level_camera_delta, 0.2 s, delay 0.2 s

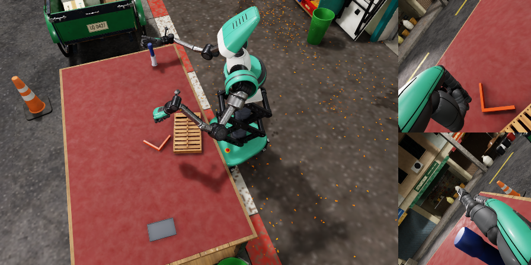R -429 1388 1744, -46 -3 -89, -89 -3 46, 0, tips 64 96 80, 23 80 105, 5 84 111, -13 78 105, -32 68 91. L -242 1318 992, 0 100 0, 98 0 -21, 0, tips 21 -44 80, 17 -47 124, 6 -43 74, -9 -40 66, -23 -39 60. Base. Camera 1579, -1 83 56, 100 2 0

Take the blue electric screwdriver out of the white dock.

R519500472500500500500t500500500i499499500m500500500r500500500 L500500500500500500500t499500501i500498500m500500500r500500500l500500500 B500500500
